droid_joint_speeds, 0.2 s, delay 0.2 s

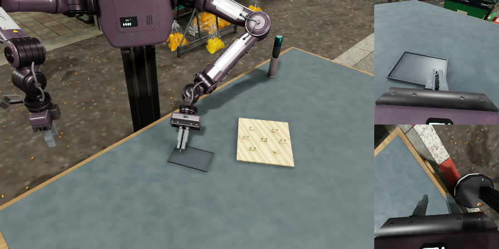R joints 115 54 -125 94 -74 13 38, 504 -331 156, 0 0 -100, -100 0 0, 44. L joints 69 48 -124 111 22 -38 -102, 502 80 23, 74 -37 -57, -45 -89 0, 6. Torso joints 698. Base. Camera 1271 -79 772, -75 18 -64, 24 97 -1

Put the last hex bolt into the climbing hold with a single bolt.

[0.00, 0.00, 0.00, 0.00, 0.00, 0.00, 0.00, 0.60, 0.02, 0.03, 0.02, 0.04, -0.04, -0.01, 0.01, 0.81, 0.000, 0.000, 0.000, 0.00]
